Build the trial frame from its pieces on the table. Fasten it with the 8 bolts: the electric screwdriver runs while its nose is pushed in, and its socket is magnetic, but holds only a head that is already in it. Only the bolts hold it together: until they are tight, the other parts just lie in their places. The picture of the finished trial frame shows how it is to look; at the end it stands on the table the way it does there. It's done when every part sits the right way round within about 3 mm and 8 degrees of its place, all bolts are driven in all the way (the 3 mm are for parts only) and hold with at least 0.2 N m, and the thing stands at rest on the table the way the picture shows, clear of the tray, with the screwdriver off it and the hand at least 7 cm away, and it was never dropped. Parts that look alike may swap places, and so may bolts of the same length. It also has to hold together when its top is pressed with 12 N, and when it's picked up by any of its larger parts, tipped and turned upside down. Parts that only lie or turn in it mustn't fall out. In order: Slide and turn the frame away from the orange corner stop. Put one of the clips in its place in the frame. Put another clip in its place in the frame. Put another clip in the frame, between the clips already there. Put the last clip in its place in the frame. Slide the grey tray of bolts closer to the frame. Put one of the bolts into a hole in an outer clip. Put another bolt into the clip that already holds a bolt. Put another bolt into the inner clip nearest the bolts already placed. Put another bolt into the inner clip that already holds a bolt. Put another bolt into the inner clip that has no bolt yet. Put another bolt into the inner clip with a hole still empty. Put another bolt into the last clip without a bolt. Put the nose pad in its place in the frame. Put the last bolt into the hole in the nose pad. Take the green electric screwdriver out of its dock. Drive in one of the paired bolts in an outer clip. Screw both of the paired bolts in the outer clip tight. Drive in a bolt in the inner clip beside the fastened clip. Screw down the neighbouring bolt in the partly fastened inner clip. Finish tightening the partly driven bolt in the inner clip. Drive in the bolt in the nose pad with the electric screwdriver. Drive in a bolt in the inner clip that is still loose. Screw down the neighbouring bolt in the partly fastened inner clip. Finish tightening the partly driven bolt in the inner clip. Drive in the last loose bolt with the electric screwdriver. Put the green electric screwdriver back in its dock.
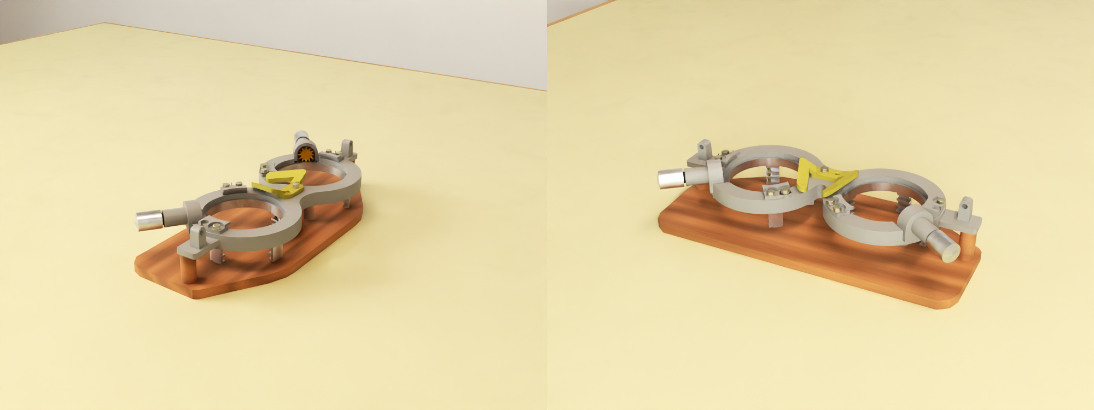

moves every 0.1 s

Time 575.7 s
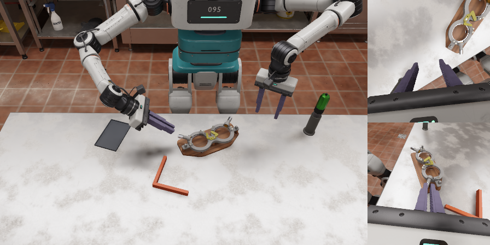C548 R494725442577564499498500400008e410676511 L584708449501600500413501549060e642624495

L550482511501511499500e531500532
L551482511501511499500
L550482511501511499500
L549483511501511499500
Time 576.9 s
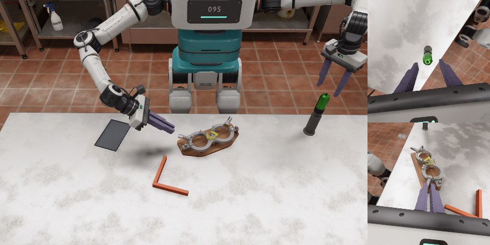C548 R494725442577564499498500400008e410675511 L635690459502600501439501579060e666632527

hold
L500500500
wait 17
L500501499
L500504499
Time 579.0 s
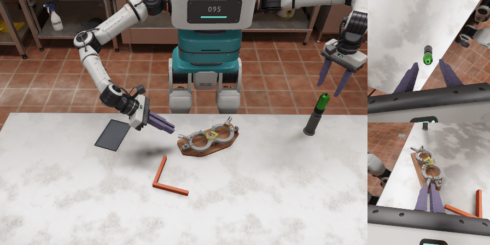C548 R494725442577564499498500400008e410675511 L635690459502600501439501579060e666632527

L500509499500501501500
L500516498
L500522498
L499527500
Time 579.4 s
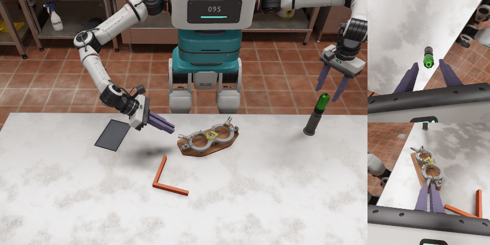C548 R494725442577564499498500400008e410675511 L635696459502600501440500580060e666634526

L499530501499500501500
L500532500
L500531499
L500529500
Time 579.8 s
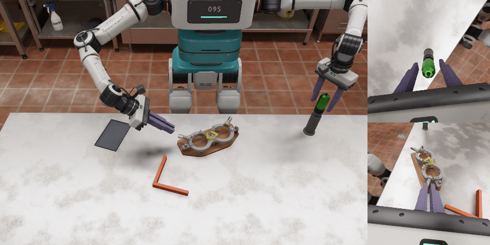C548 R494725442577564499498500400008e410675511 L635710459501600500440500580060e667638527

L500524501
L500518501
L500512500
L500507499
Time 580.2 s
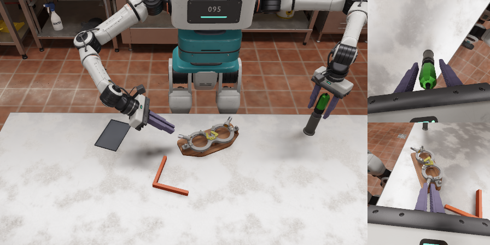C548 R494725442577564499498500400008e410675511 L635718459501600500440501580060e667640526

L500503499
hold
hold
L500500500500500500460
L500500500500500500460
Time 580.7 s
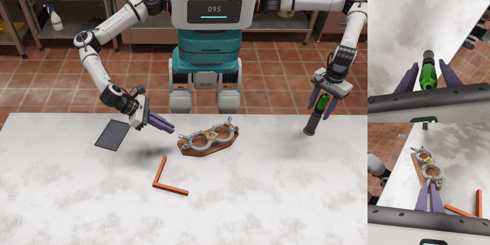C548 R494725442577564499498500400008e410675511 L635719459501600500440501580060e667640526

L500500500500500500460
L500500500500500500460
L500500500500500500475
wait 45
R500500500500500500492
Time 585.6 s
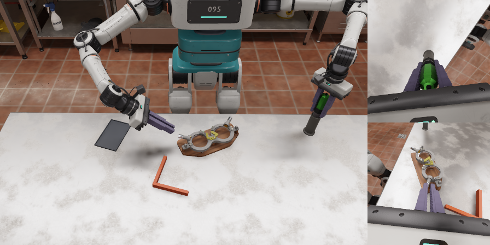C548 R494725442577564499498500400008e410675511 L635719459501600500440501580033e667640526

R503499501500502501500 L500497500
R508498503500505502500 L500493500
R517498507501510503500 L500484500
R527499511501516504500 L499474499
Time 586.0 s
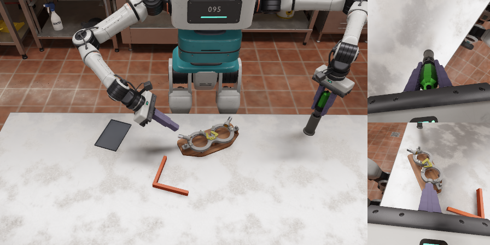C548 R500725444573567491487501401000e409674512 L635715459501600500440500580033e667640526

R533500514501519503500 L500469499
R533500516500520501500 L501469499
R534502517500520501500e503508501 L500470499
R534506517500520500500e510523499 L499469500
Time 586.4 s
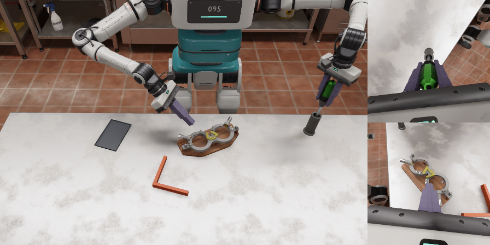C548 R515725451565570470459500409000e408674514 L635701458501600500440501580033e667637527

R533510515499520498500 L497468500500499499500
R526514511499518497500 L491472500500495499500
R519517508499514497500 L482478499500490500500
R511520505499508499500 L470487499500484500500
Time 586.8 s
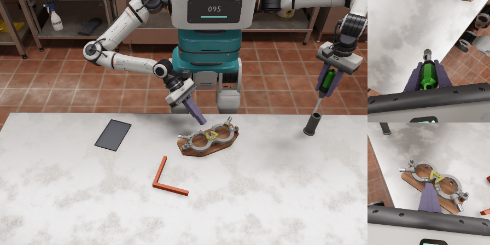C548 R526732456559567455439501421000e415689514 L630691458501600500431501572033e665633525

R504519502499503500500 L459496500500479500500
R500516500 L452503500500474500500e486484479
R500511500 L448506499500471500500
R499506500 L447508497500471500500
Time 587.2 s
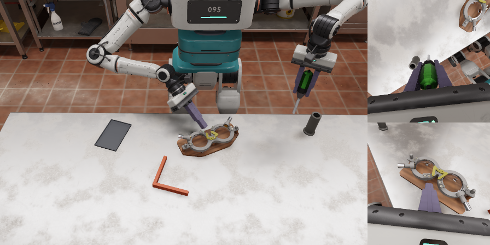C548 R526738456558567454437500422000e417694516 L608692458502600500408502540033e659627515

L447510497500471501500
L447509497500470501500e473484471
R500500501 L447508497499470500500
L446508496499470500500
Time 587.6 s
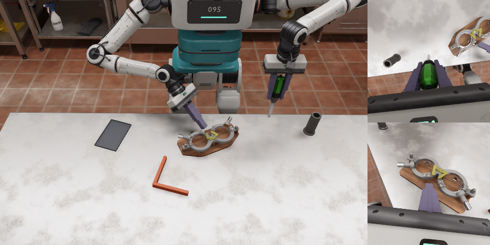C548 R526738457558567454437500422000e417693517 L585697457502600501400502496033e647620502

L444509496500471501500
L446510496500471501500
L450510496499472500500e459491477
L459509498499477500500
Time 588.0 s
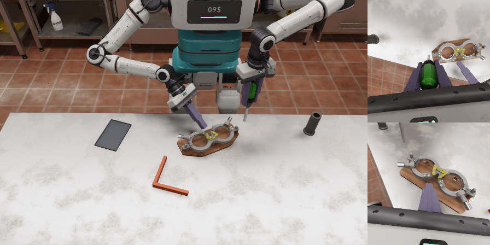C548 R526738457558567454437500422000e417694517 L562702455501600501410502455033e629616489

L468508499499483501500
L480507499499489501500
L491504499500495501500
L497501500500498501500
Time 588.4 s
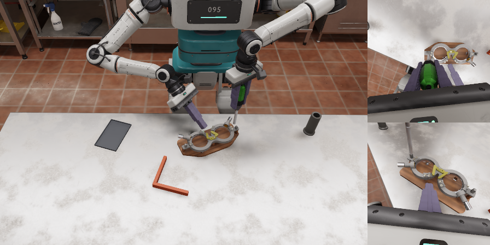C548 R526738457558567454438500422000e417694517 L555704455500600501418501443033e620616485

L499500500
hold
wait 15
R501501499
R501502498
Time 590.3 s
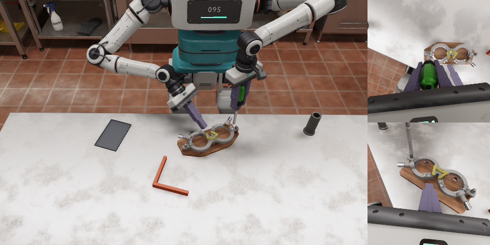C548 R526739456558567454437500422000e417694517 L555705455500600501418500443033e621616485

R503503497
R505505496
R506507495
R506507495
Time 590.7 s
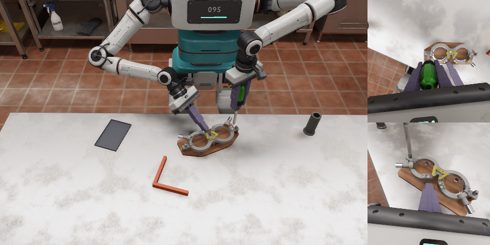C548 R528741455558567454438500422000e420695515 L555705455500600501418500443033e621616485

R505506497
R503506498
R501506499
R500507499
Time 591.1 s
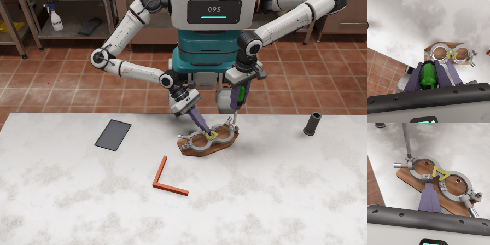C548 R530743453559566453438500422000e421697515 L555705455500600501418500443033e620616485

R499509500
R498511501
R498513501
hold
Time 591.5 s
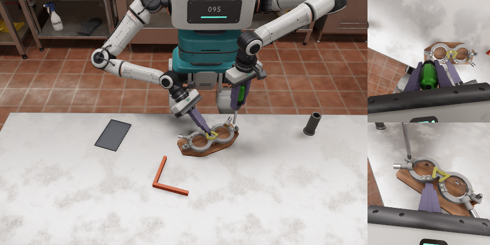C548 R530743453560565453438500422000e421697515 L555705455500600501418500443033e620616485

R496514502
R496514502503501502500
hold
hold
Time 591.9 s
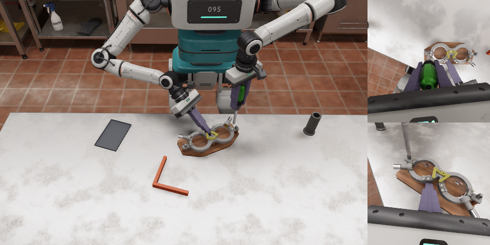C548 R530743453560564452438500422000e421698516 L555704455500600501418500443033e620616485

hold
hold
hold
hold
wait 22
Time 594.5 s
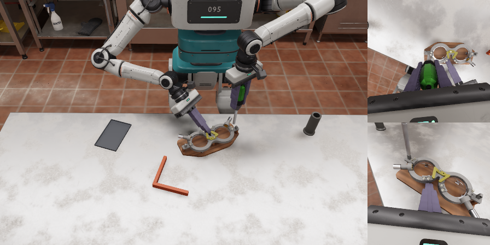C548 R530743453560564452438500422000e421698516 L555704455500600501418500443033e621616485

hold
hold
hold
hold
hold
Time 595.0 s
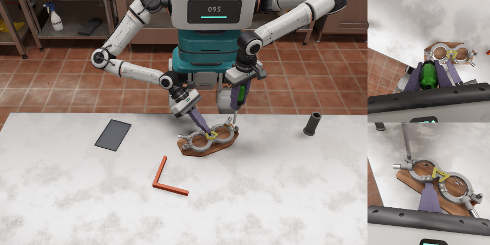C548 R530743453560564452438500422000e421698516 L555704455500600501418500443033e621616485

hold
hold
hold
hold
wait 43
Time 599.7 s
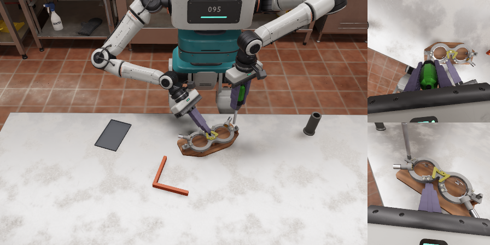C548 R530743453560564452438500422000e421698516 L555704455500600501418500443033e621616485

hold
hold
hold
hold
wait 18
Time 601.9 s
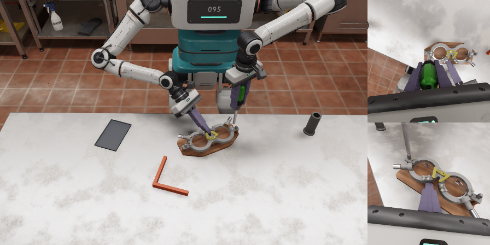C548 R530743453560564452438500422000e421698516 L555704455500600501418500443033e621616485

hold
hold
hold
hold
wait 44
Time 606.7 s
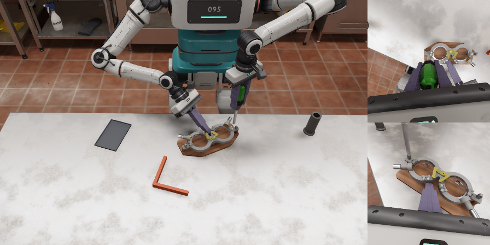C548 R530743453560564452438500422000e421698516 L555704455500600501418500443033e621616485

hold
hold
hold
hold
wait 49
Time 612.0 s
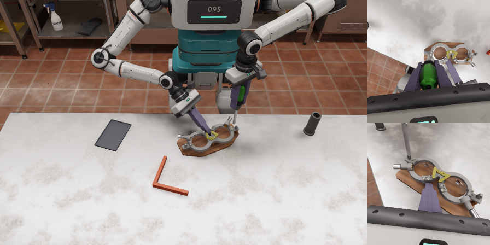C548 R530743453560564452438500422000e421698516 L555704455500600501418500443033e621616485

hold
hold
hold
hold
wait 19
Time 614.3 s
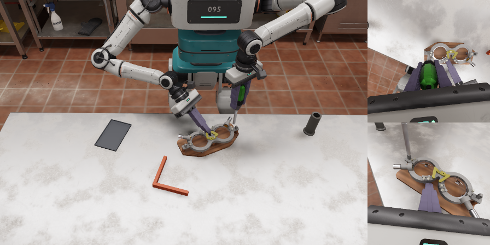C548 R530743453560564452438500422000e421698516 L555704455500600501418500443033e621616485

hold
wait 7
L499500499
L497501498
L496503497
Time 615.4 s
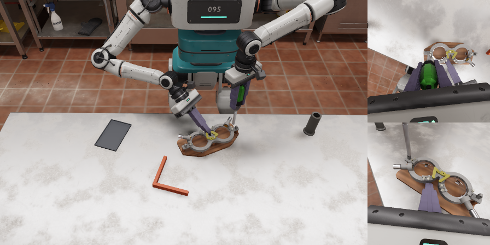C548 R530743453560564452438500422000e421698516 L554705455500600501418500443033e620616485

L495504496
L496505497
L498504499
hold
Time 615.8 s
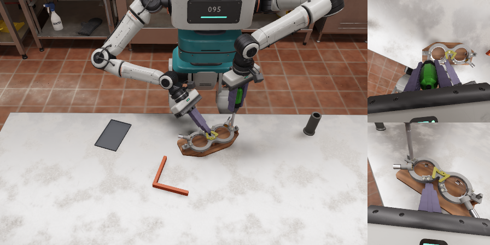C548 R530743453560564452438500422000e421698516 L553707454500600501418500443033e618617484

hold
hold
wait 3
L500501499
L500502499
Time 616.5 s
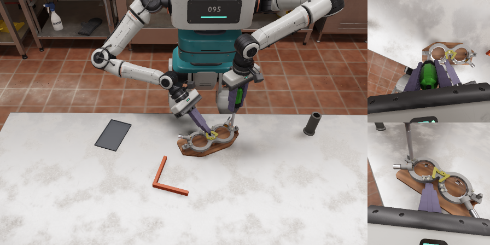C548 R530743453560564452438500422000e421698516 L553707454500600501418500443033e618617484

L500502499
L500502499
hold
hold
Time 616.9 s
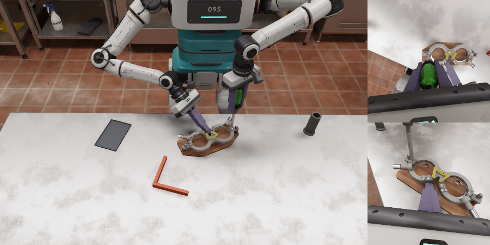C548 R530743453560564452438500422000e421698516 L553708454500600501418500443033e618618484

hold
hold
hold
hold
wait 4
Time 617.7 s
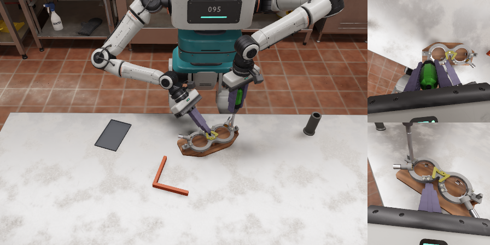C548 R530743453560564452438500422000e421698516 L553708454500600501418500443033e618618484

L499500500
hold
hold
hold
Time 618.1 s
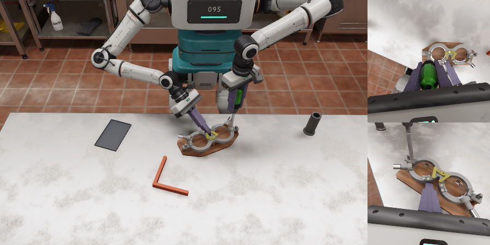C548 R530743453560564452438500422000e421698516 L553708454500600501418500443033e618618484

hold
hold
hold
hold
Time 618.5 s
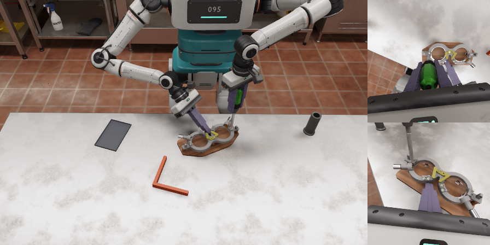C548 R530743453560564452438500422000e421698516 L553708454500600501418500443033e618618484

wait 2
L500500499
L500501499
hold
L500502499
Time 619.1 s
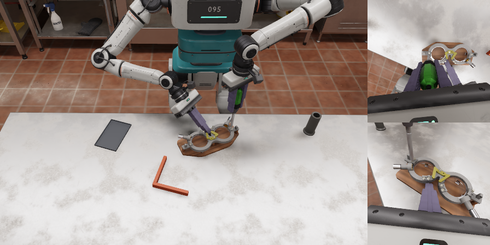C548 R530743453560564452438500422000e421698516 L552708454500600501418500443033e618618484

L500503499
L500504499
L500504499
L500504499
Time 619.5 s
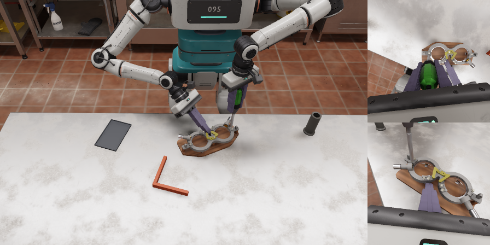C548 R530743453560564452438500422000e421698516 L552708454500600501418500443033e618618483

hold
L501505499
hold
hold
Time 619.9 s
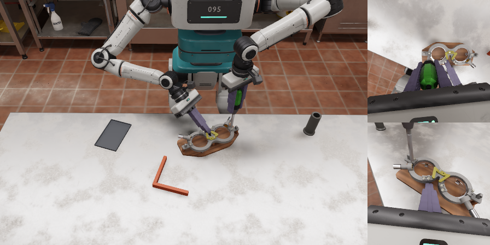C548 R530743453560564452438500422000e421698516 L552709454500600501418500443033e618618483

hold
hold
L500504499
hold
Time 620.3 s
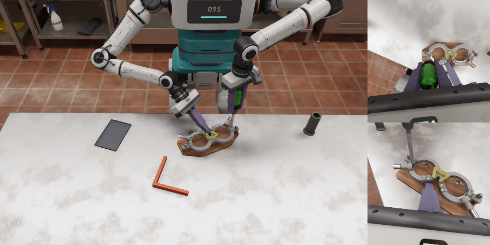C548 R530743453560564452438500422000e421698516 L552709454500600501418500443033e618618483

hold
hold
L500504500
hold
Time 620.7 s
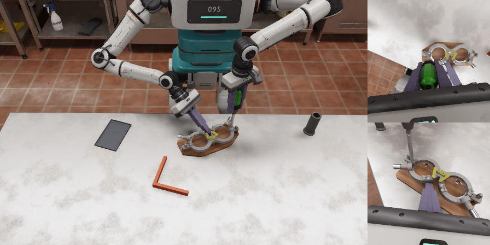C548 R530743453560564452438500422000e421698516 L552709454500600501418500443033e618618483

hold
hold
hold
hold
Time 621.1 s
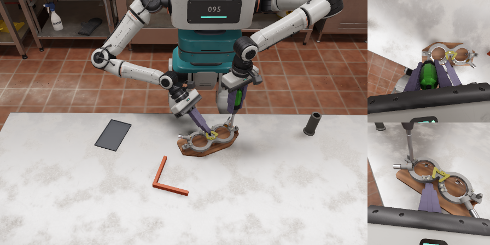C548 R530743453560564452438500422000e421698516 L552709454500600501418500443033e618618483

hold
hold
hold
hold
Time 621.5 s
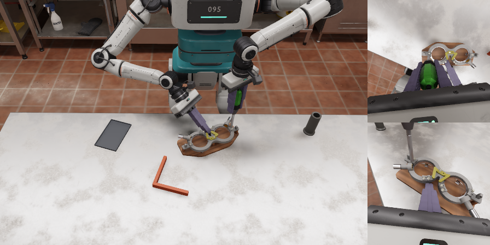C548 R530743453560564452438500422000e421698516 L552709454500600501418500443033e618618483

L500503499
hold
L500502499
L500500499
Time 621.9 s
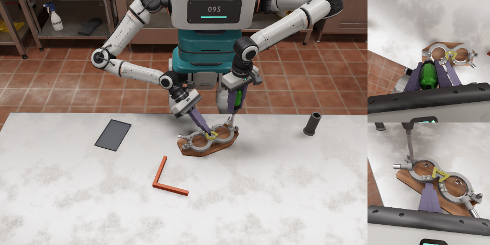C548 R530743453560564452438500422000e421698516 L552709454500600501418500443033e618618483

L500498499
L500495500
L500491500
L501489499
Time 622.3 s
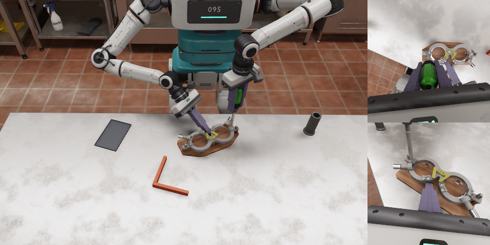C548 R530743453560564452438500422000e421698516 L553707455500600501418500443033e618617484

L503491498
L505493497
L506495496
L506497496
